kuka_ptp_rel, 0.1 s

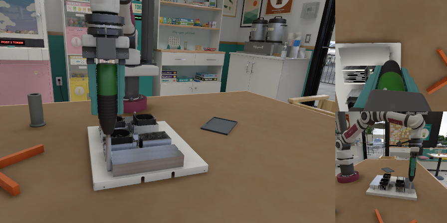R joints 20 53 53 -26 88 -35, 503 -187 159, 1 0 -100, -20 -98 0, 37. Camera 949 -277 298, -85 43 -30, 43 90 5

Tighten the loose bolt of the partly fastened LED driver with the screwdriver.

PTP_REL {A1 -0.06, A2 0.08, A3 -0.12, A4 -0.02, A5 0.05, A6 0.04}
GRIP(27.3)
